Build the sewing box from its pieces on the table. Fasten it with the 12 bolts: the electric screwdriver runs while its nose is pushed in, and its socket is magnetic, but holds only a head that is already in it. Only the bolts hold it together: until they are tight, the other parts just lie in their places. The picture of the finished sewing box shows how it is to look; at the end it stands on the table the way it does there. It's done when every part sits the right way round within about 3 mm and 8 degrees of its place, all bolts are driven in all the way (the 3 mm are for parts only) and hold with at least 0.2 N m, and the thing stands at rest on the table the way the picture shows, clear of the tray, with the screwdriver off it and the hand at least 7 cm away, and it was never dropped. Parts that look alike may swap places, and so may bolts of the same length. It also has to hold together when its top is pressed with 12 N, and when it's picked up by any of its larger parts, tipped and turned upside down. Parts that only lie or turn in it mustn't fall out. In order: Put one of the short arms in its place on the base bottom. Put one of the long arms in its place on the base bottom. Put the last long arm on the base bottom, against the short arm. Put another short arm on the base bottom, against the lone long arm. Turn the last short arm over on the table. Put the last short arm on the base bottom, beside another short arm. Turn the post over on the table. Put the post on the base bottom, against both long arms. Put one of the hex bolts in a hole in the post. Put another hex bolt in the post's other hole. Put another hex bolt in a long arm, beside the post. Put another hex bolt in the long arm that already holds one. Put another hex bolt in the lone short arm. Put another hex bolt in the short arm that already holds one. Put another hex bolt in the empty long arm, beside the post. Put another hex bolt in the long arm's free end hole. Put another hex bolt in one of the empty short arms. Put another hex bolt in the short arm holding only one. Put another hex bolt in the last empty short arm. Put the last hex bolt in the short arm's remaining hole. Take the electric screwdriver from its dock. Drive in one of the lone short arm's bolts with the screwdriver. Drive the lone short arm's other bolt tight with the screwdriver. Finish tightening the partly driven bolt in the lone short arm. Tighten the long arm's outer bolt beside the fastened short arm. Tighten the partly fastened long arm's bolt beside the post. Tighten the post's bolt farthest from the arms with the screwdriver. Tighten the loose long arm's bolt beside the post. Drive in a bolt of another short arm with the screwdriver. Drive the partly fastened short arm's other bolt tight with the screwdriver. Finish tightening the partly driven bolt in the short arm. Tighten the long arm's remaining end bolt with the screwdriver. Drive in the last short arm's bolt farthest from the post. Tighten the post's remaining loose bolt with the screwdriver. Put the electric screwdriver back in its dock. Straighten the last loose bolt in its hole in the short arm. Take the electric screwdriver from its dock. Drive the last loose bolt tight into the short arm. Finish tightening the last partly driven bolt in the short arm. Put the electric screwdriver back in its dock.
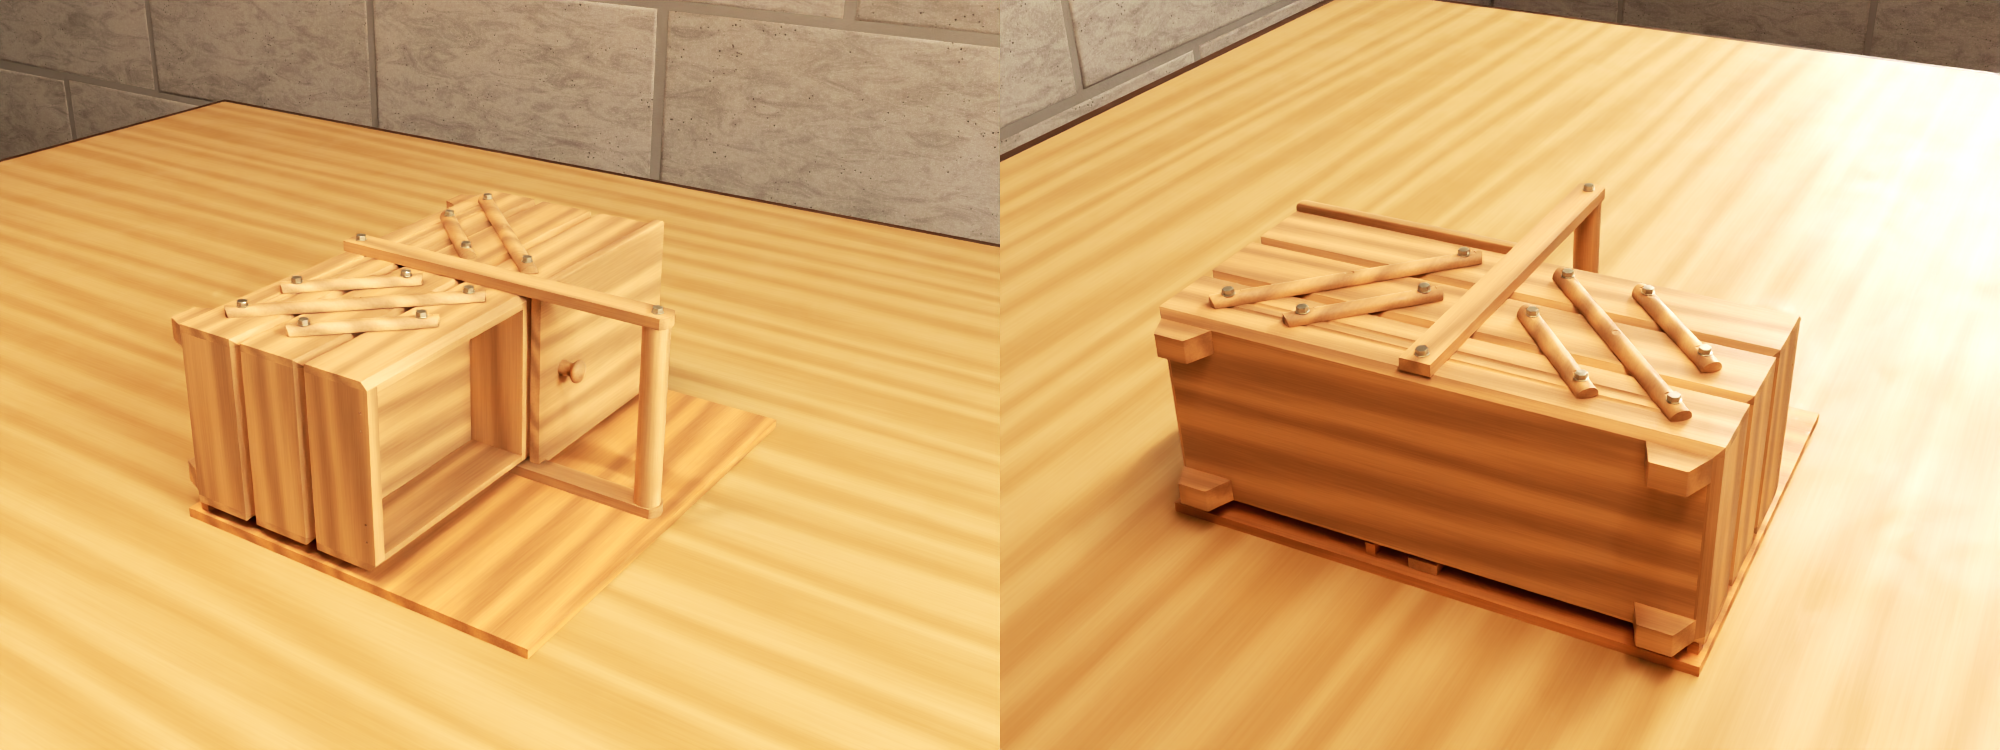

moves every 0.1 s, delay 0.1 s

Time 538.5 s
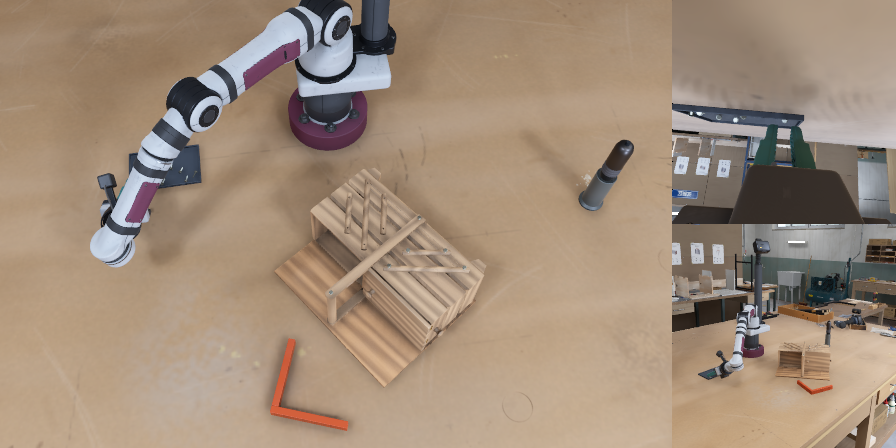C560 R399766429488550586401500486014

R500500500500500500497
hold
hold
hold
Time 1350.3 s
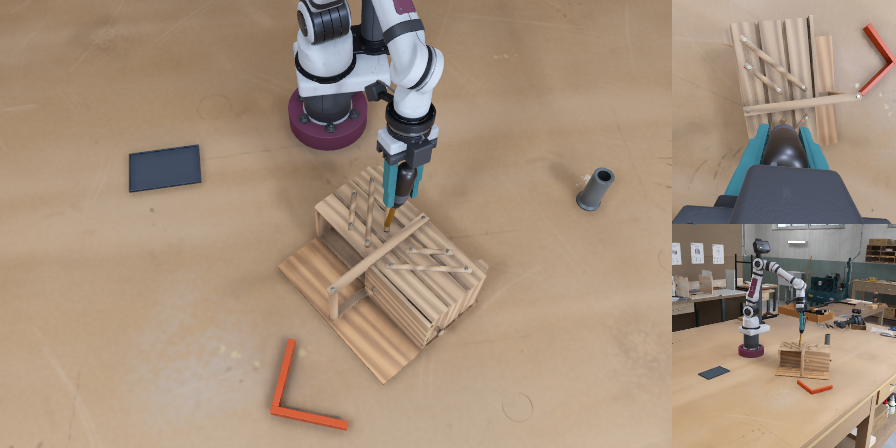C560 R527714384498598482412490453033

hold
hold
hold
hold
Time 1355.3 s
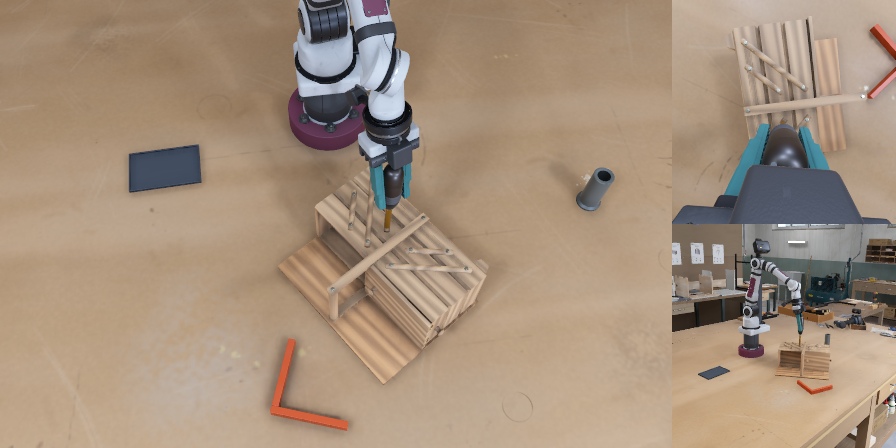C560 R524715384510598482412500453033

hold
hold
hold
hold
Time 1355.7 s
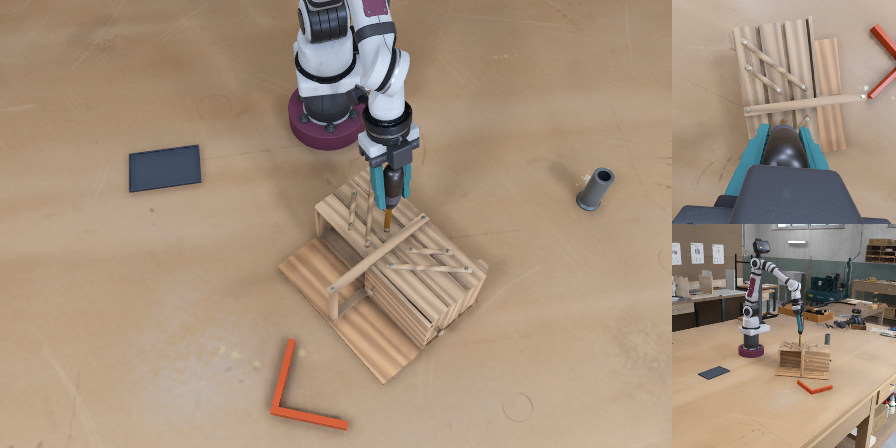C560 R524715384510598482412500453033

hold
hold
hold
hold
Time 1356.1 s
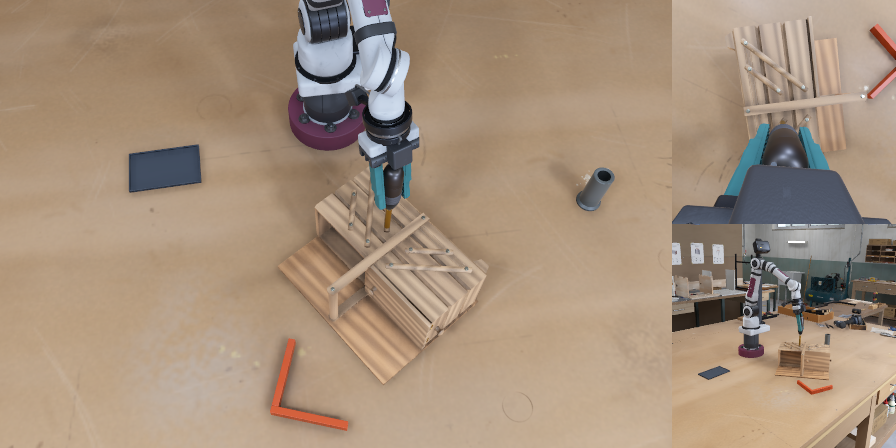C560 R524715384510598482412500453033

hold
hold
hold
hold
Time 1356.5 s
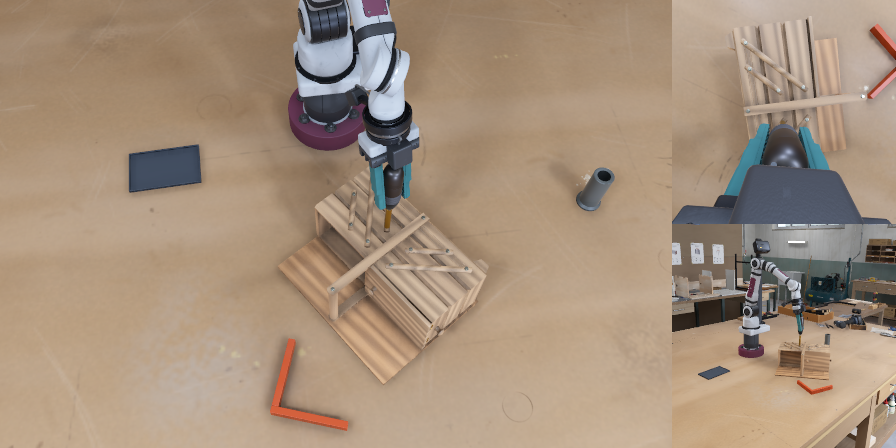C560 R524715384510598482412500453033

hold
hold
hold
hold
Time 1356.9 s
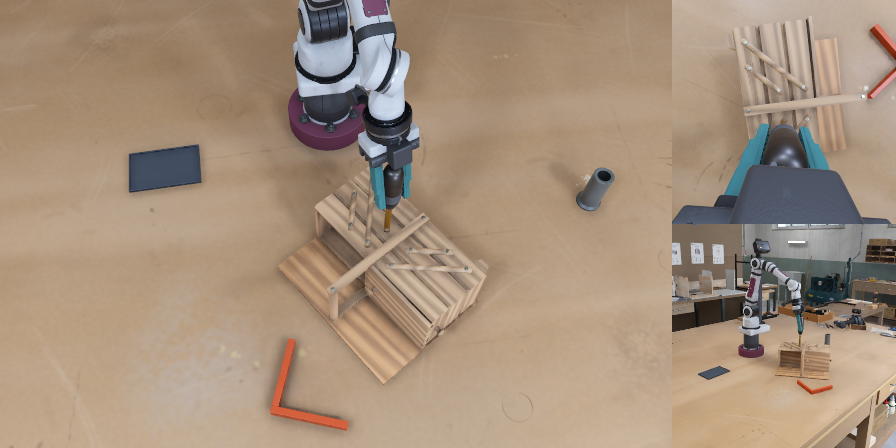C560 R524715384510598482412500453033

hold
hold
hold
hold
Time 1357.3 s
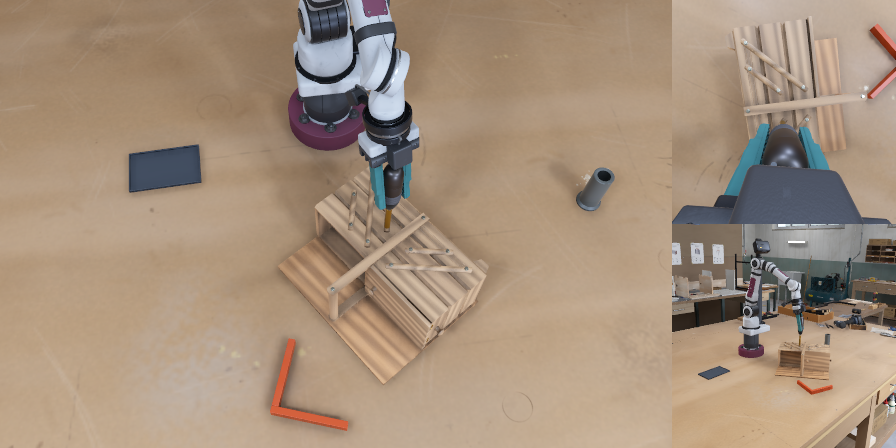C560 R524715384510598482412500453033

hold
hold
hold
hold
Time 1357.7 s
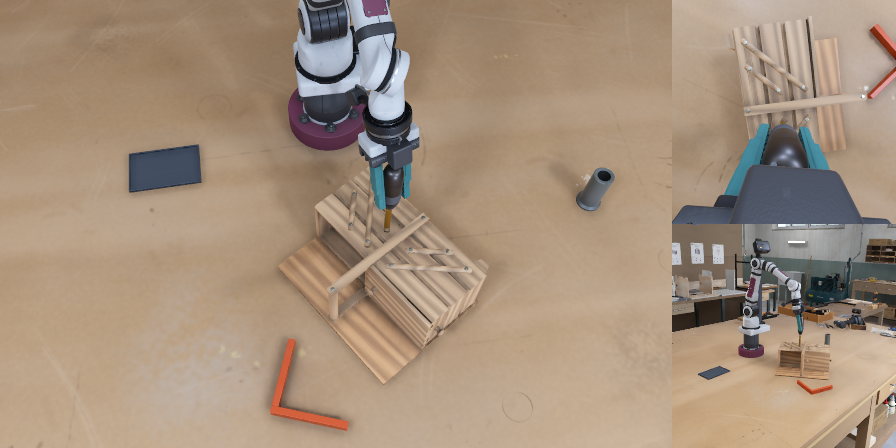C560 R524715384510598482412500453033

hold
hold
hold
R500506500
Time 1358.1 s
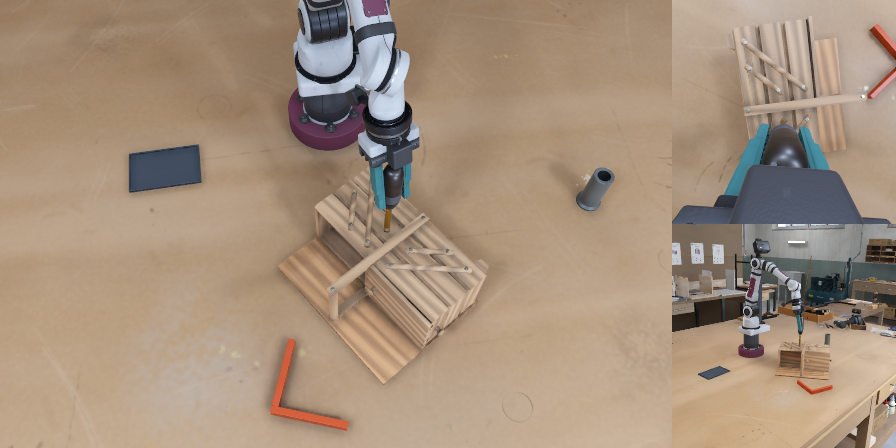C560 R524715384510598482412500453033

hold
hold
hold
hold
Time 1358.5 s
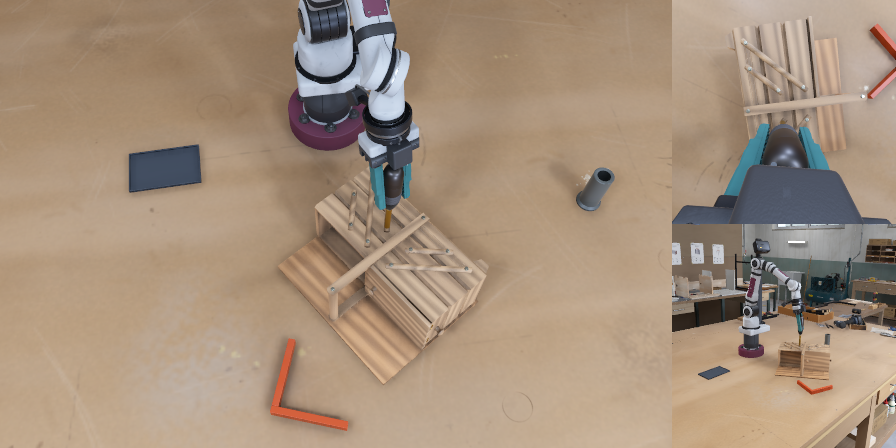C560 R524715384510598482412500453033

hold
hold
hold
hold
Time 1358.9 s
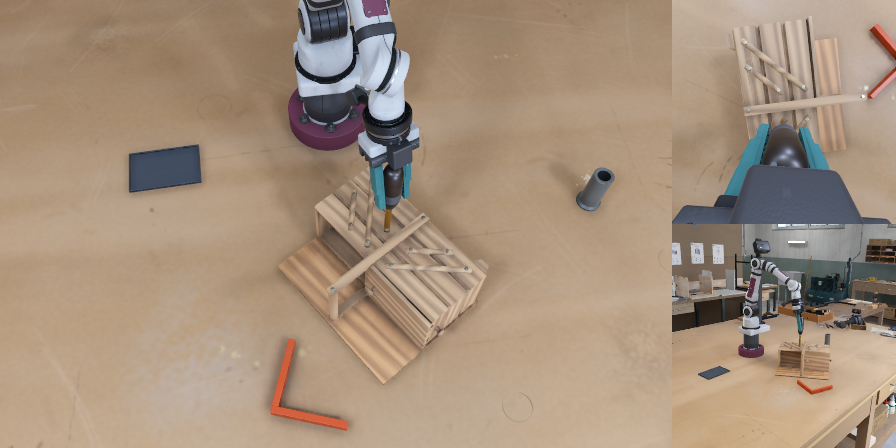C560 R524715384510598482412500453033

hold
hold
hold
hold
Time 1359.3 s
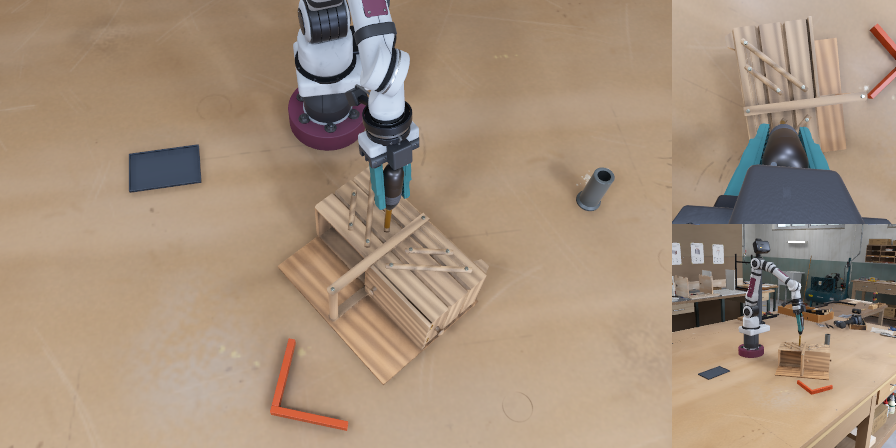C560 R524715384510598482412500453033

hold
hold
hold
hold
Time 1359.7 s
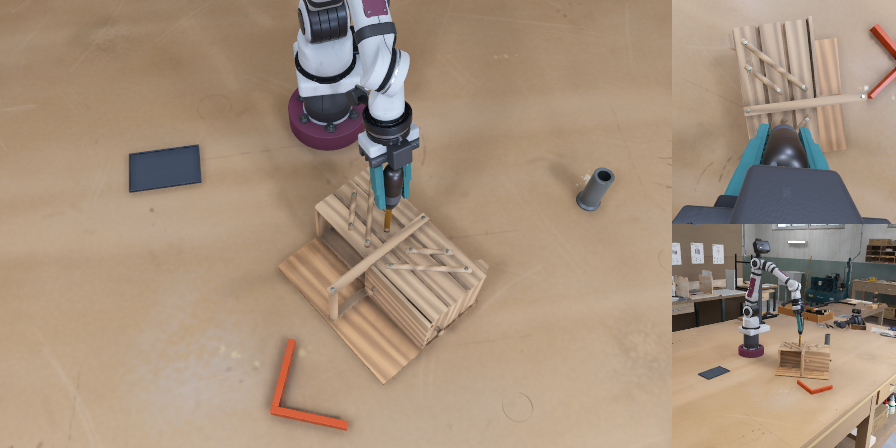C560 R524715384510598482412500453033

hold
hold
hold
hold
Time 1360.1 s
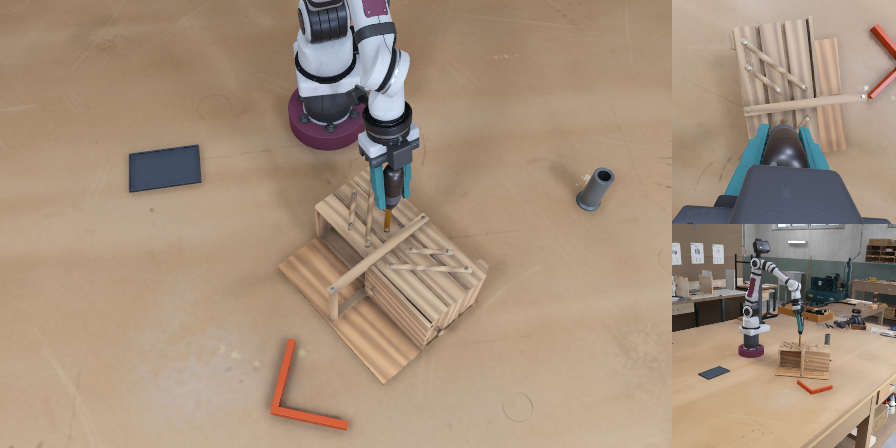C560 R524715384510598482412500453033

hold
hold
hold
hold
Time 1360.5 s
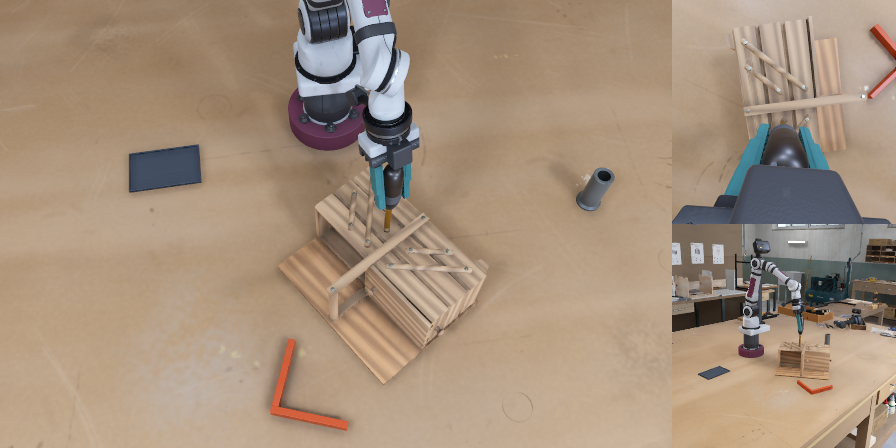C560 R524715384510598482412500453033

hold
hold
hold
hold
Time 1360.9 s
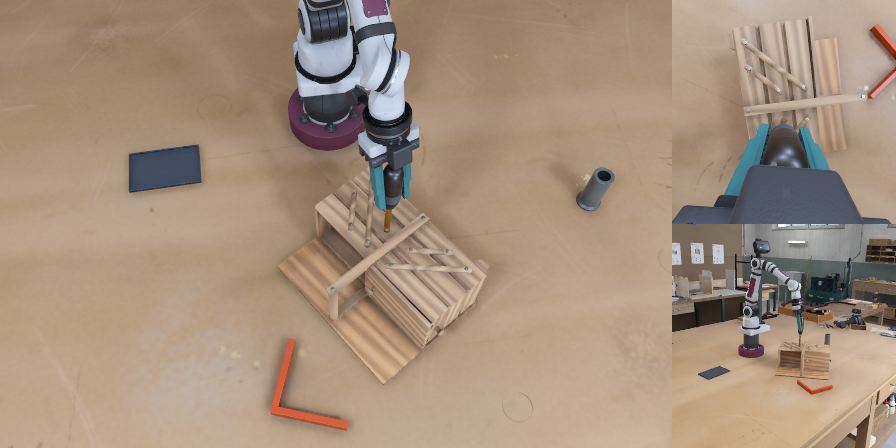C560 R524715384510598482412500453033

hold
hold
hold
hold
